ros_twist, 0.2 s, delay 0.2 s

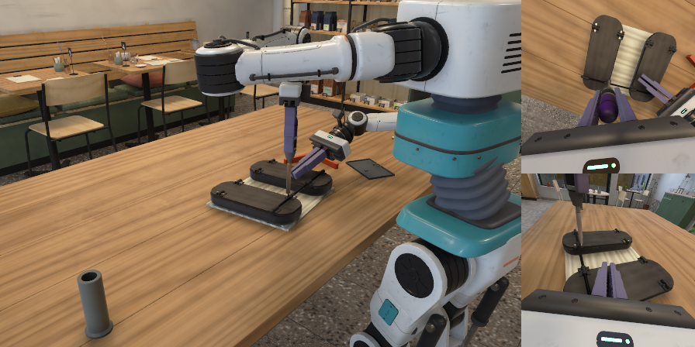R 427 152 59, 0 90 -43, 100 0 0, 6. L 340 245 191, 1 1 -100, 73 -68 0, 32. Base. Camera -483 880 565, 76 -51 -40, -55 -83 0

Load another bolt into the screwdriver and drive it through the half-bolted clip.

right_twist: {linear: {x: 0.000, y: 0.000, z: 0.000}, angular: {x: 0.00, y: 0.00, z: 0.00}}
right_gripper: {position: 0.008}
left_twist: {linear: {x: 0.000, y: 0.000, z: 0.000}, angular: {x: 0.00, y: 0.00, z: 0.00}}
left_gripper: {position: 0.000}
cmd_vel: {linear: {x: 0.000, y: 0.000}, angular: {z: 0.00}}
